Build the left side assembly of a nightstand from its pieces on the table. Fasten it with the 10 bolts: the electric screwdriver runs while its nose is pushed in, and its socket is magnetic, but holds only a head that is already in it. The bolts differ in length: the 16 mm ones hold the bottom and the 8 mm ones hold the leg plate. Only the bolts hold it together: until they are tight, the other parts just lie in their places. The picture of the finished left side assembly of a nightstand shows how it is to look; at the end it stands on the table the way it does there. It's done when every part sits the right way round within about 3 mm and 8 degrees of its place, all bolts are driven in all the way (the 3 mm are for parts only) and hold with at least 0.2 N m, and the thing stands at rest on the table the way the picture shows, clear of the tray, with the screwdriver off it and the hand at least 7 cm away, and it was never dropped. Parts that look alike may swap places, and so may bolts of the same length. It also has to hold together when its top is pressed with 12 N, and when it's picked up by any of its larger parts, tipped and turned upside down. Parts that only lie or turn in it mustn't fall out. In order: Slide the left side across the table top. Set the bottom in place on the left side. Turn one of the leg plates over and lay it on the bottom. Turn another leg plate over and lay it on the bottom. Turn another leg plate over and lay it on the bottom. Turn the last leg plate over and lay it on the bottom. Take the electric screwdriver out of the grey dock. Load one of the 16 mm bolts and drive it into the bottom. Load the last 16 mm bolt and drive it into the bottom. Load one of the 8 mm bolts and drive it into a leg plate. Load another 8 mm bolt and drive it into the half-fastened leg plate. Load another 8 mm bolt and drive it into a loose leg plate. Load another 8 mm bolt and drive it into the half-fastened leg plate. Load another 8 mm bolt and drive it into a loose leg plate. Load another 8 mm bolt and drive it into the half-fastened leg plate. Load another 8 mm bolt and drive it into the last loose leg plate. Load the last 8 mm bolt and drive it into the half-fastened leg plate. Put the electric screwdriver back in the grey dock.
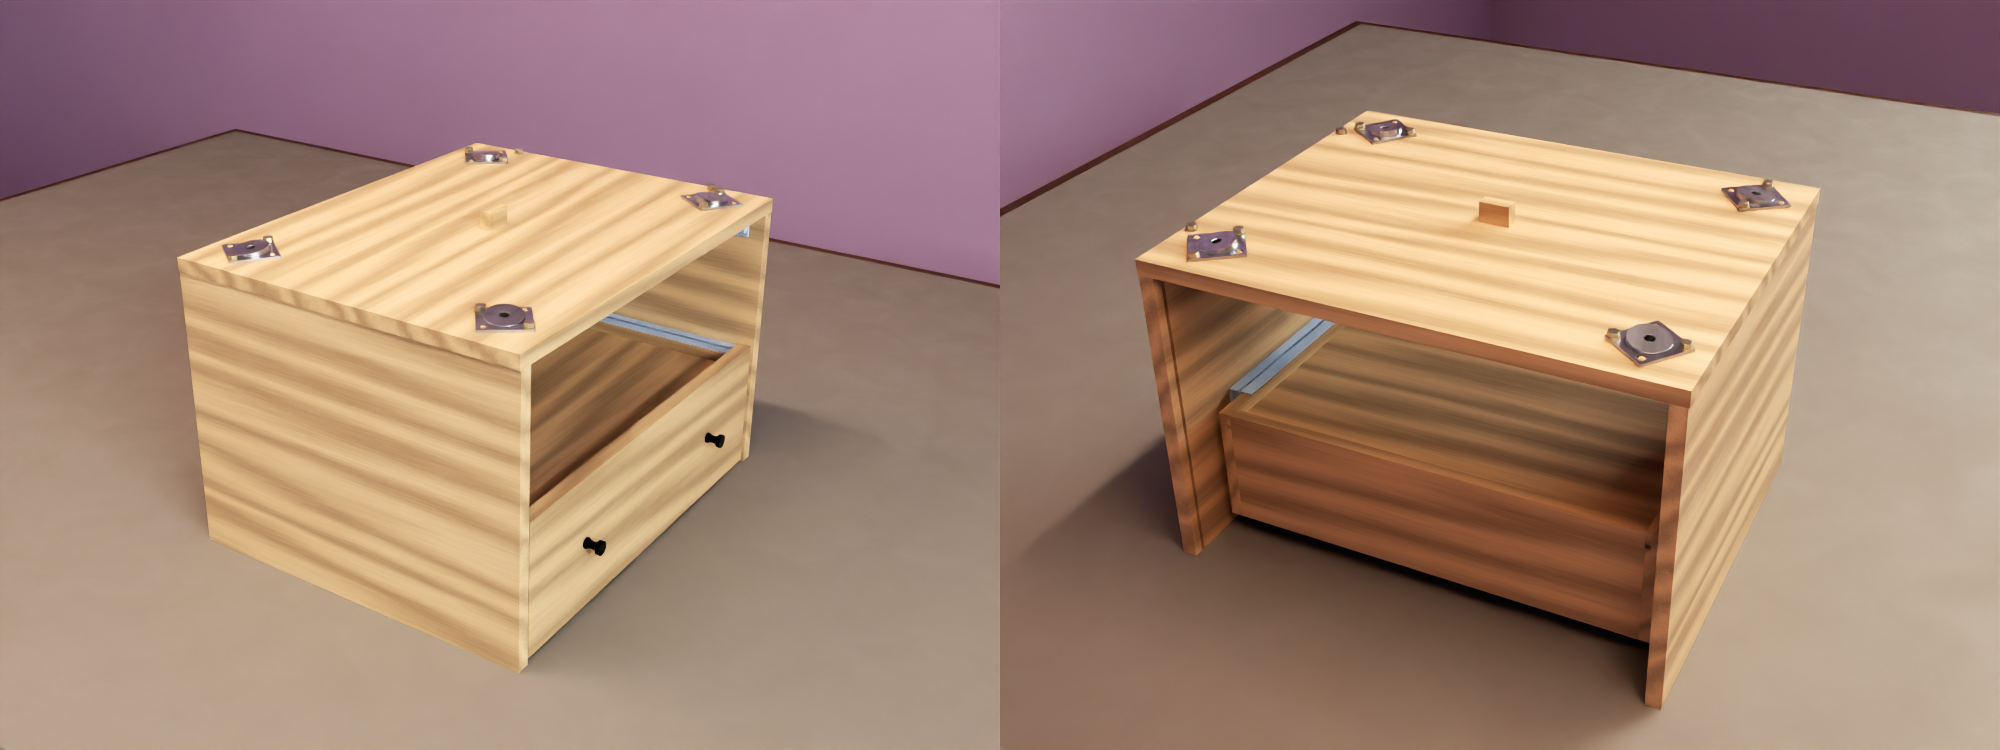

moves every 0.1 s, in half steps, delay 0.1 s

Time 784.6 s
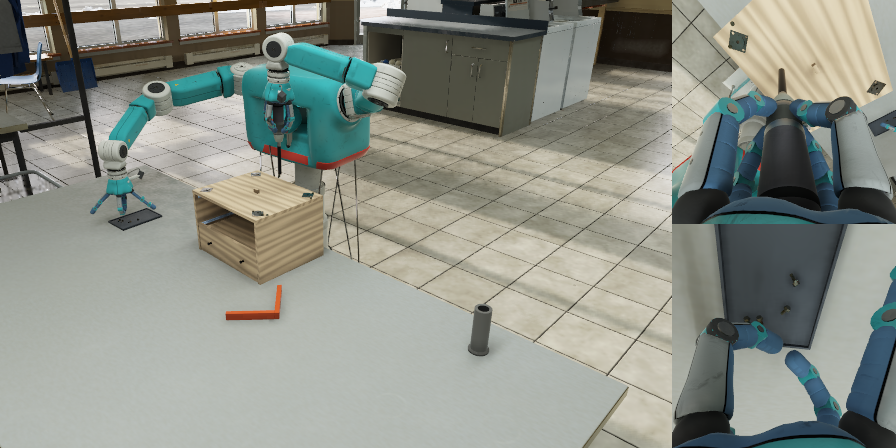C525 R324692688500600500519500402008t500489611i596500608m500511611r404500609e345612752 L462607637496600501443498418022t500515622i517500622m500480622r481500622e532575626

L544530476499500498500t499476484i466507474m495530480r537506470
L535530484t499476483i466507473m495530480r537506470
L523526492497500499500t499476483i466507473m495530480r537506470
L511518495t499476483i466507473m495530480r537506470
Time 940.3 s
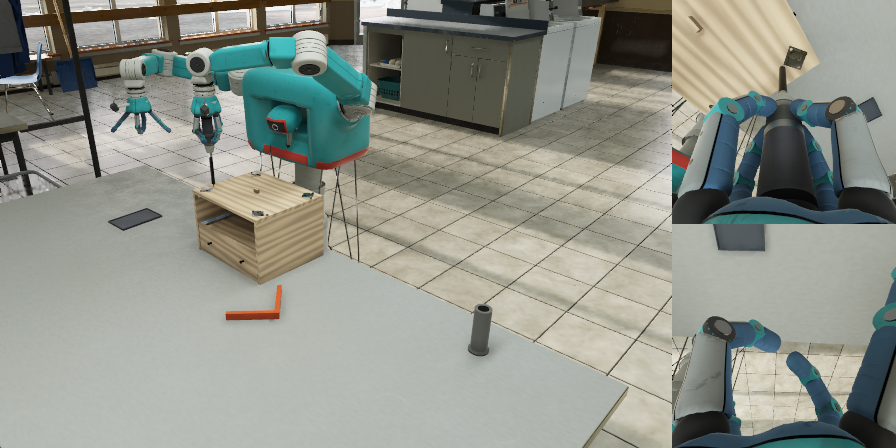C525 R333639735500600501492499600012t500487611i596500608m500513611r410500614e338591807 L409618649499600501443500418022t500516622i517500622m500480622r481500622e482558644

Lt499477485m497534475
Lt499477485m497534475
Lt499477485m497534475
Lt499477485m497534475
Lt499477485m497534475
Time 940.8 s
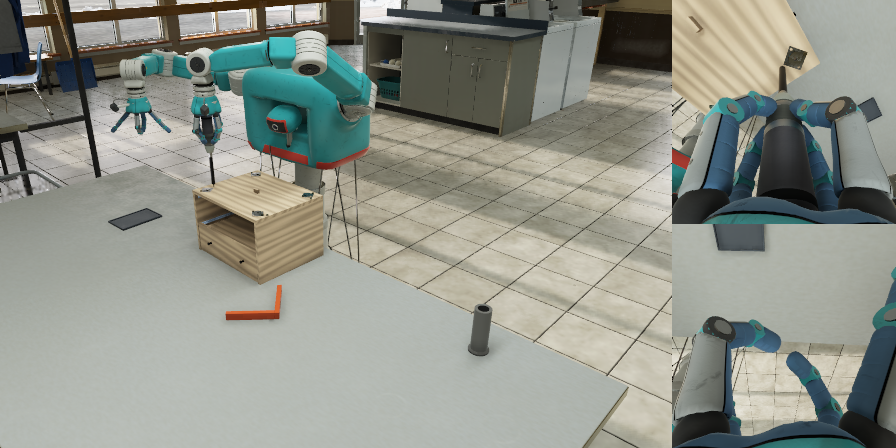C525 R333639735500600501492499600012t500487611i596500608m500513611r410500614e338592807 L409618649499600501443500418022t500516622i517500622m500480622r481500622e482558644

Lt499477485m497534475
Lt499477485m497534475
Lt499477485m497534475
Lt499477485m497534475
Lt499477485m497534475
L500494500t499477485m497534475
L499494498t499477485m497534475
L497494495t499477485m497534475
L497494495t499477485m497534475
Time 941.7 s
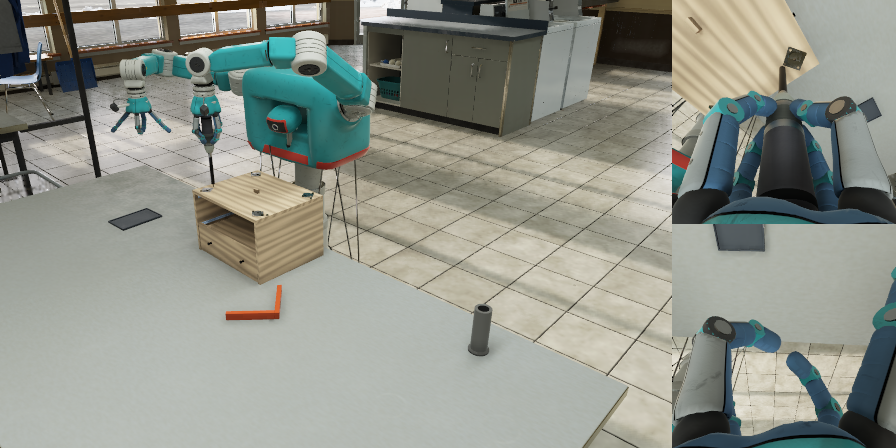C525 R333639735500600501492499600012t500487611i596500608m500513611r410500614e338592807 L409618648499600501443500418022t500516622i517500622m500480622r481500622e482558644

L498494497t499477485m497534475
Lt499477485m497534475
Lt499477485m497534475
L501498502t499477485m497534475
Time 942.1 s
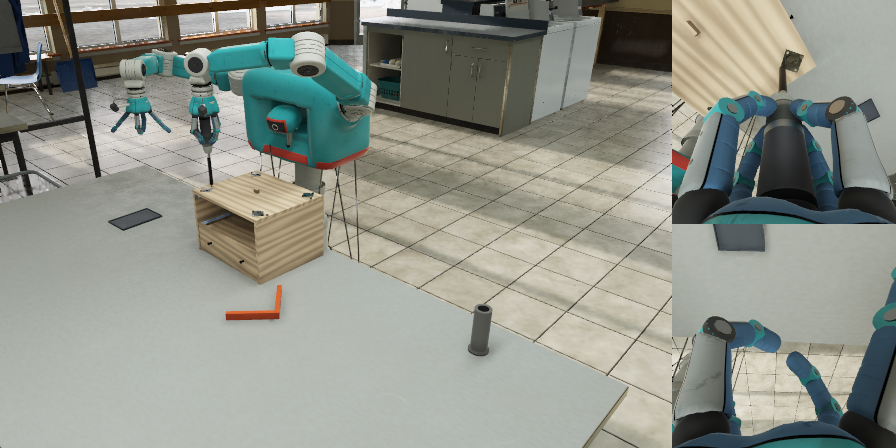C525 R333639735500600501492499600012t500487611i596500608m500513611r410500614e338592807 L408618647499600501443500418022t500516622i517500622m500480622r481500622e481559644

Lt499477485m497534475
L501498502t499477485m497534475
L503498501t499477485m497534475
L503500501t499477485m497534475
